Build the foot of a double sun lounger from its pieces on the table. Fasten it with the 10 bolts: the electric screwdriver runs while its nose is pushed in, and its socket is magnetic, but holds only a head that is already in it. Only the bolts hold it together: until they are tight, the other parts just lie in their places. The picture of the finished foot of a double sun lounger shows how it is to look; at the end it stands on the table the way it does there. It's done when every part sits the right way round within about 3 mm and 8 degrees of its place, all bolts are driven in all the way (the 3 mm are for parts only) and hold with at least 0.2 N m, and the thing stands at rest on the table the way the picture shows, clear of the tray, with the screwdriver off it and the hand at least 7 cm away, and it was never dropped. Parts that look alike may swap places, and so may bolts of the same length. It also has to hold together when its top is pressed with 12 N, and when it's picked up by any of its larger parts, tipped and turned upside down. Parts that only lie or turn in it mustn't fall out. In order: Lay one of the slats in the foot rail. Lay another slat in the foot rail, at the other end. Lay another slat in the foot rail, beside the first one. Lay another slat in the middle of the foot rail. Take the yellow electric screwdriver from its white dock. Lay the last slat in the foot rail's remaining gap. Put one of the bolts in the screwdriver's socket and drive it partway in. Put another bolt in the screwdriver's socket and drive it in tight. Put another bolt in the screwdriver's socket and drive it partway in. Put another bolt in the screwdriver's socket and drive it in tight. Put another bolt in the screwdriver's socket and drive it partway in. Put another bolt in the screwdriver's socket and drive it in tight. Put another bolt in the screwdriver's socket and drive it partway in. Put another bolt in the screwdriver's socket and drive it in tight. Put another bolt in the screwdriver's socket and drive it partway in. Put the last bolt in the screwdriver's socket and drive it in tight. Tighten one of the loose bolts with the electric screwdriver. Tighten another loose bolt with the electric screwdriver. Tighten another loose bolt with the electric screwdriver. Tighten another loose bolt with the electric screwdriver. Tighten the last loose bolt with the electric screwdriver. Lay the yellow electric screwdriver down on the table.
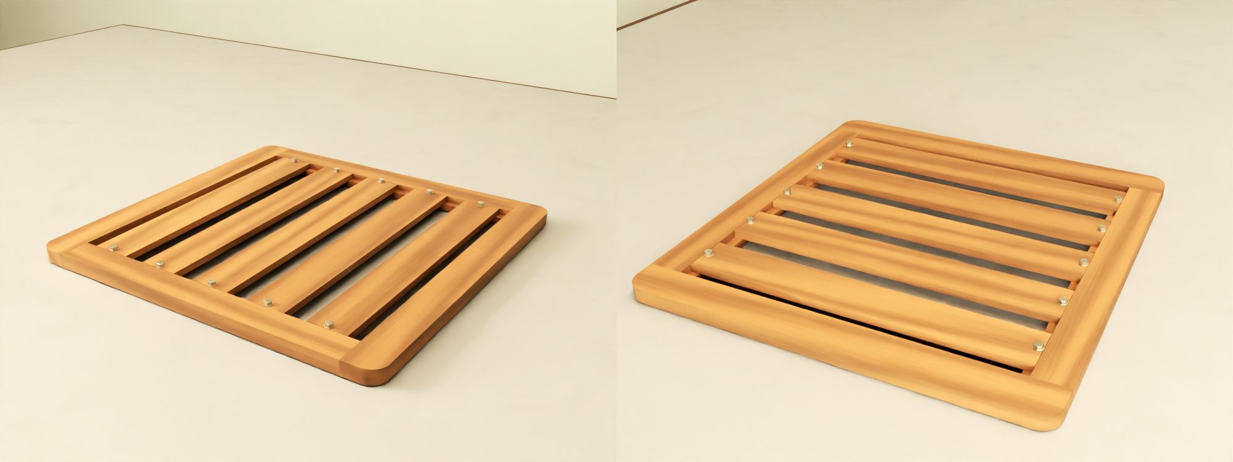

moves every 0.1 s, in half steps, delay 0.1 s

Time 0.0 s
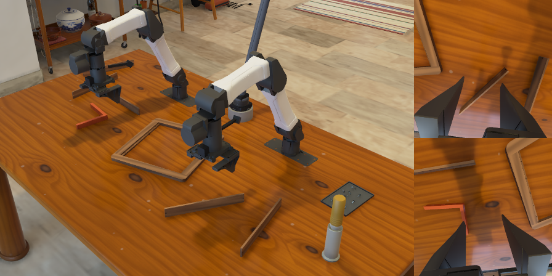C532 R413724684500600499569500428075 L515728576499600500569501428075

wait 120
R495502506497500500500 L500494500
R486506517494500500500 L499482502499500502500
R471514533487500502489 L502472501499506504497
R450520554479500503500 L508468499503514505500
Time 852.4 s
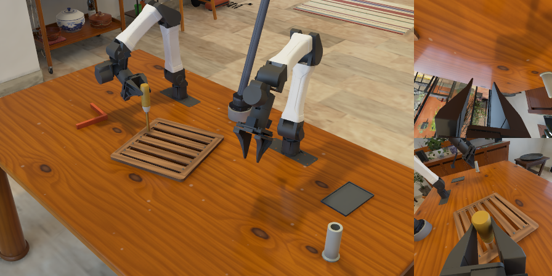C532 R449709666557539428421502439031 L537716571467578446583496444040

R498506499505500504500
R498498499500500503500
R500492497497500500500
R500492497
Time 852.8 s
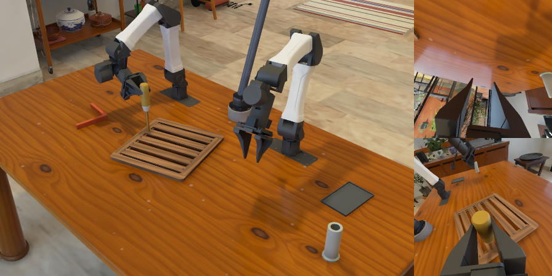C532 R449707666557538427421502439031 L537716571467578446583496444040

hold
hold
hold
hold
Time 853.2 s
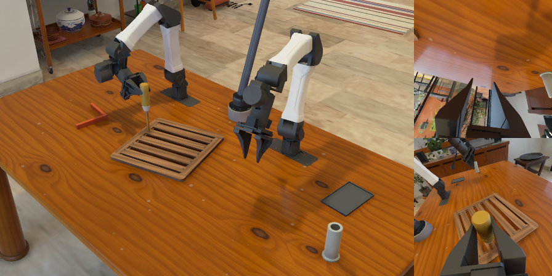C532 R449707666557538427421502439031 L537716571467578446583496444040

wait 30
R501496498496500502500
R506498500498500506500
R514500499495500512500
R526504501493502520500
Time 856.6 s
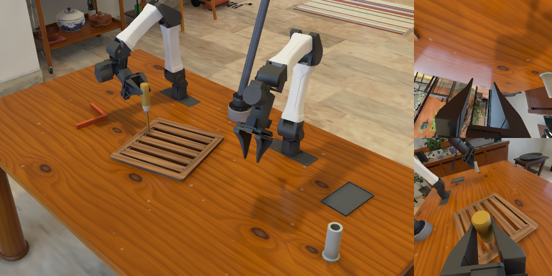C532 R449707666556539427421501439031 L537716571467578446583496444040

R539508504492502527500
R549510505491502535500
R554510508488502538500
R556510509488502538500
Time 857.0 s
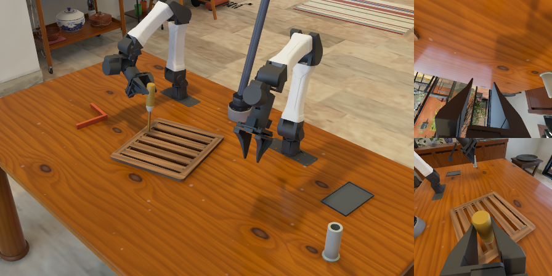C532 R455708667549544425421488440031 L537716571467578446583496444040

R552508508488500535500
R540504506489500530500
R530496505489498522500
R520488501490498515500
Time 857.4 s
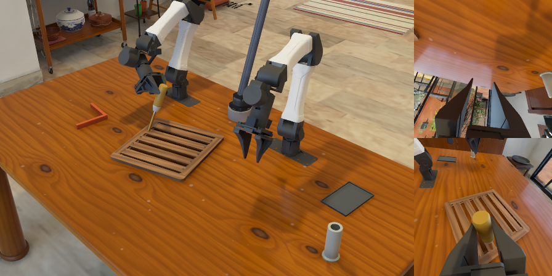C532 R465710669536550422425466443031 L537716571467578446583496444040

R514476499
R510466495493496505500
R507460492
R499460483
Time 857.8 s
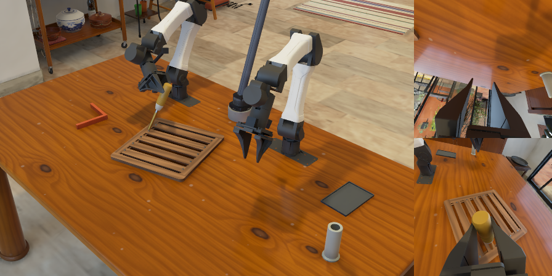C532 R467708669534551421427462443031 L537716571467578446583496444040

R493470475496496502500
R483484464495494503500
R479496460495494503500
R479502460495494503500
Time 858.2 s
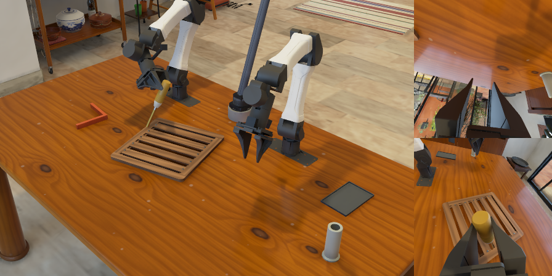C532 R465705664535552422428462442031 L537716571467578446583496444040

R483502464495494503500
R488500471
R491496476
R495492485
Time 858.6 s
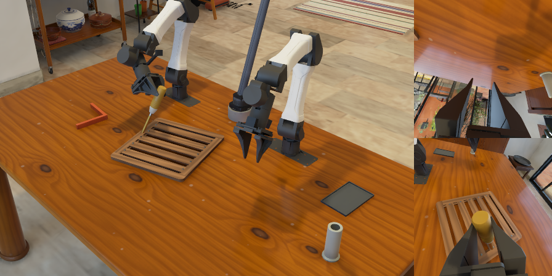C532 R462708659536553423429462440031 L537716571467578446583496444040

hold
hold
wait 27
R501492493493498502500
R501498493494498500500
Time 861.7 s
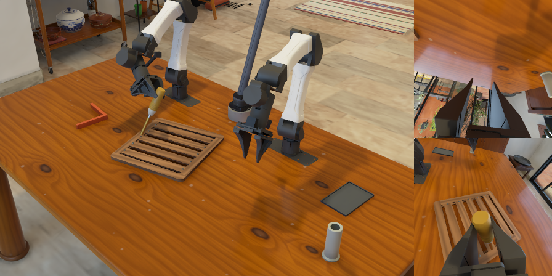C532 R462708658536553423429462440031 L537716571467578446583496444040

R500502494
R498502496
R498500496497498500500
R498498496497500500500
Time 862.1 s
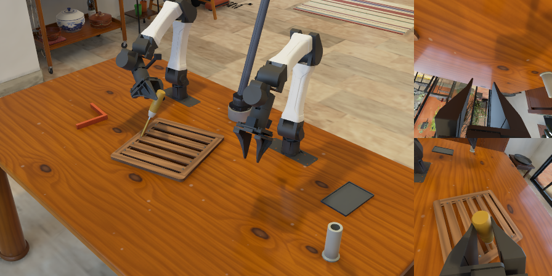C532 R461711658536553424429463440031 L537716571467578446583496444040

R495498496
R490498496495502503500
R488498495495502506500
R486496495496500505500
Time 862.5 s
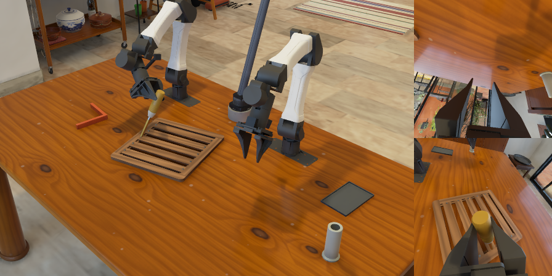C532 R461711658536553423428463441031 L537716571467578446583496444040

R468488491501498490500
R450482488505494473500
R435480486506494463500
R432484486507494458500
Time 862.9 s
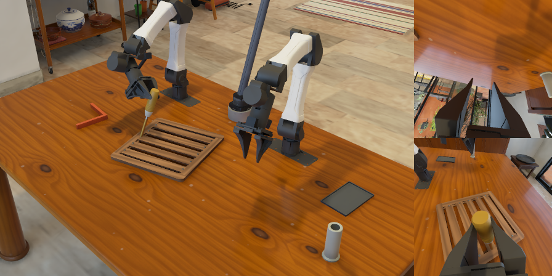C532 R454708657547549427425478438031 L537716571467578446583496444040

R434490488506494460500
R441494488506496463500
R460498491503498476500
hold
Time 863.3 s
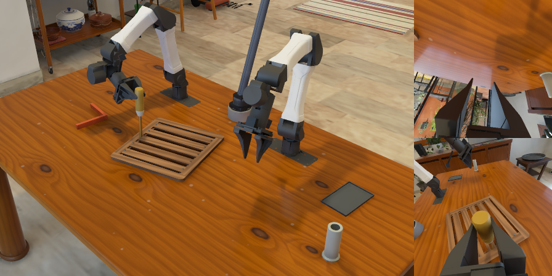C532 R444707655559540430424500436031 L537716571467578446583496444040

hold
hold
hold
hold
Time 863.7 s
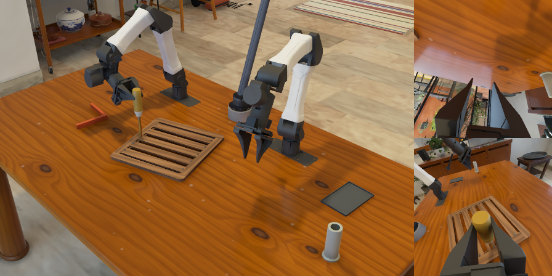C532 R443707655560539430424502436031 L537716571467578446583496444040

hold
hold
hold
hold
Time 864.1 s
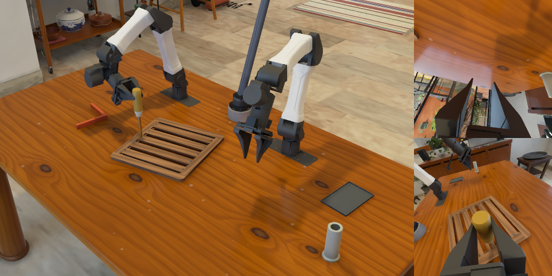C532 R443707655560539430424502436031 L537716571467578446583496444040

hold
hold
hold
hold
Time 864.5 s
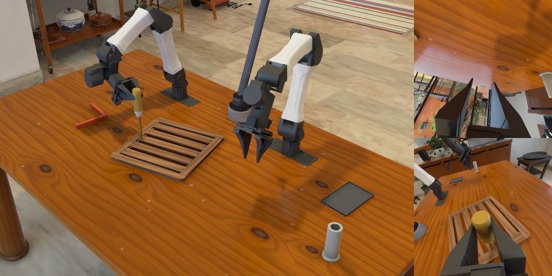C532 R443707655560539430424502436031 L537716571467578446583496444040

hold
hold
hold
hold
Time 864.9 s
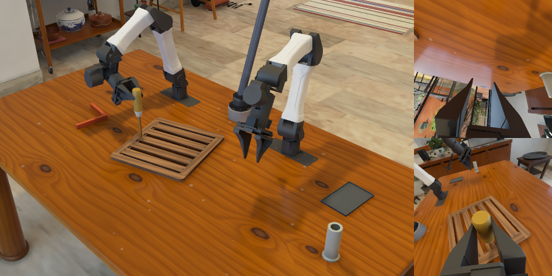C532 R443707655560539430424502436031 L537716571467578446583496444040

hold
hold
hold
hold
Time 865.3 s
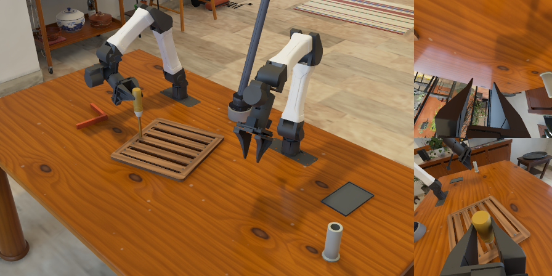C532 R443707655560539430424502436031 L537716571467578446583496444040

hold
hold
hold
hold
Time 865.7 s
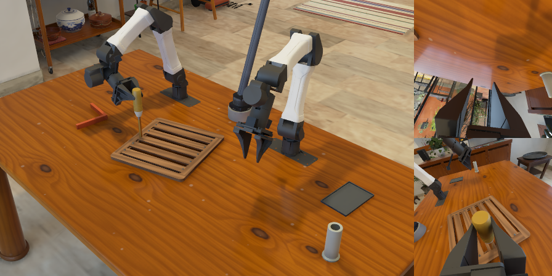C532 R443707655560539430424502436031 L537716571467578446583496444040

hold
hold
hold
hold
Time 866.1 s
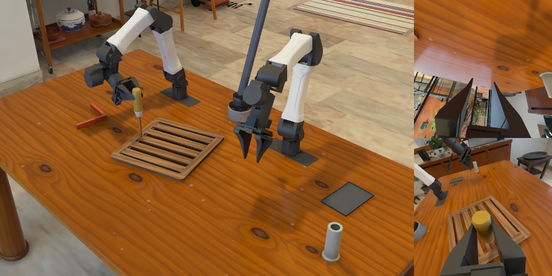C532 R443707655560539430424502436031 L537716571467578446583496444040

hold
R500502500497500503500
R499510502502500504500
R499522504505498507500
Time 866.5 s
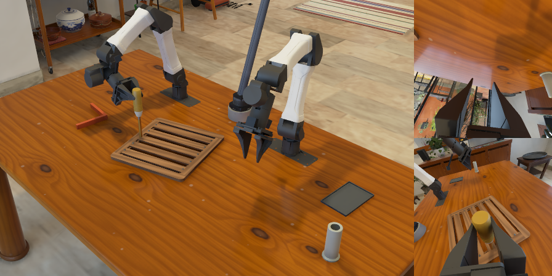C532 R443707655560539430423502436031 L537716571467578446583496444040

R498532506509498508500
R498538506513500509500
R498542506515500510500
R498540506516500512500
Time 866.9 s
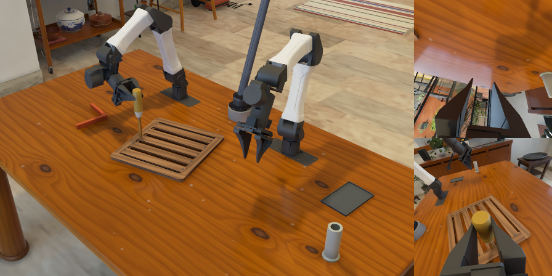C532 R443708655560540430424502435031 L537716571467578446583496444040

R498540506
R495540506
hold
hold
